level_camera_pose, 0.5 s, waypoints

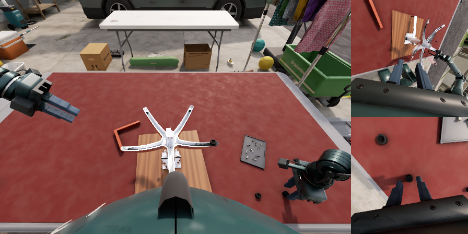R 407 576 175, 0 100 0, 27 0 96, 32. L -296 313 301, 71 71 -1, 71 -71 0, 30. Base. Head 0 47. Camera 611, 0 73 68, 100 0 0
R602644294500600500527500596032 L426578325571571499571429500030 B500500500 E500500

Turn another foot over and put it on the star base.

R602650294
